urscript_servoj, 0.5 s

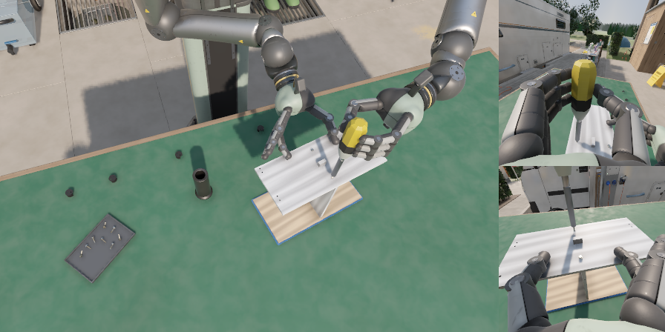R joints -7 -6 -56 103 60 -18 74, 508 51 968, 95 0 -31, 0 -100 -1, 100, tips 0 -60 145, 23 102 130, 0 57 146, -23 103 129. L joints 66 55 -96 96 12 36 160, 594 73 1116, 26 -97 -1, -97 -26 1, 27, tips 0 23 144, 23 -21 147, 0 -21 146, -23 -21 146. Torso joints 835. Base. Camera 863 -233 1634, -46 18 -87, 33 94 2
servoj([-0.1199, -0.0991, -0.9854, 1.7928, 1.0496, -0.3096, 1.2857]) # right
rq_move(53) # right
set_thumb([0.000, -0.060, 0.145]) # right
set_index([0.023, 0.102, 0.130]) # right
set_middle([0.000, 0.057, 0.146]) # right
set_ring([-0.023, 0.103, 0.129]) # right
servoj([1.1490, 0.9680, -1.6706, 1.6726, 0.2152, 0.6198, 2.7989]) # left
rq_move(201) # left
set_thumb([0.000, 0.023, 0.144]) # left
set_index([0.023, -0.021, 0.147]) # left
set_middle([0.000, -0.021, 0.146]) # left
set_ring([-0.023, -0.021, 0.146]) # left
set_torso([0.835])
set_base([0.000, 0.000, 0.0000])

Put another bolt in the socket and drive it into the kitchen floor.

rq_move(52) # right
set_thumb([0.000, -0.059, 0.145]) # right
set_middle([0.000, 0.058, 0.146]) # right
set_ring([-0.023, 0.104, 0.129]) # right
servoj([1.1537, 0.9730, -1.6675, 1.6805, 0.2084, 0.6160, 2.8019]) # left
rq_move(231) # left
set_thumb([0.000, 0.000, 0.135]) # left
set_index([0.023, -0.007, 0.143]) # left
set_middle([0.000, -0.008, 0.142]) # left
set_ring([-0.023, -0.006, 0.141]) # left
set_base([0.000, 0.000, -0.0003])
